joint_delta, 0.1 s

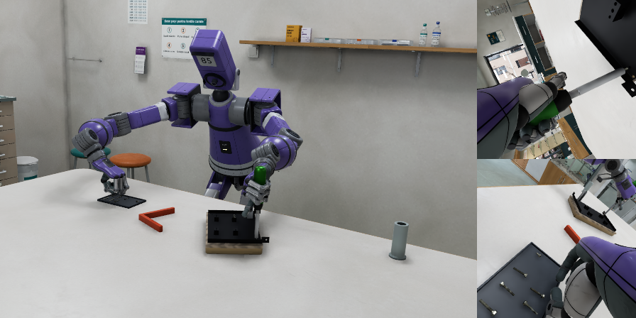R joints 109 37 -72 55 113 -78 -76, 619 -195 792, 0 3 -100, 3 100 3, 4, tips 17 34 106, 18 61 108, 7 44 74, -10 40 66. L joints 107 35 -56 45 30 -29 -48, 830 425 917, 59 73 -33, -75 65 10, 0, tips 65 -95 79, 21 -30 71, 5 -28 60, -11 -25 55. Torso joints 293. Base. Camera 2004 725 1324, -92 -31 -23, -33 94 4

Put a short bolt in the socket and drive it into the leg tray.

R500501500501500500500501t500500500i500500500m500500500r500500500 L496501501503499500503500t499500501i500499495m500496498r499496495
